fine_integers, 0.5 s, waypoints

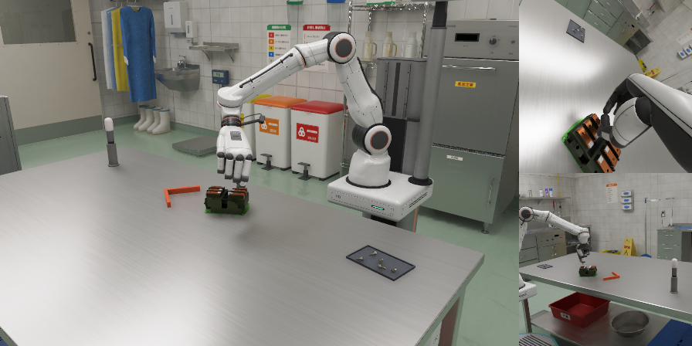R 574 -200 93, 9 -4 -99, 58 82 2, 0, tips 25 55 154, 26 78 157, 9 62 101, -14 58 90, -30 56 81. Base. Camera 1534 720 598, -72 -62 -33, -65 76 -1
57388,-19956,9256,9198,28969,-133,0,2452,5456,15437,2598,7832,15690,937,6154,10085,-1385,5776,8981,-3030,5596,8119,0,0,0

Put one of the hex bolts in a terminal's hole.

56928,-19956,9209,5769,29964,301,0,2481,5594,15404,2606,7643,15621,919,6192,10070,-1396,5787,8996,-3001,5620,8096,9,23,-2
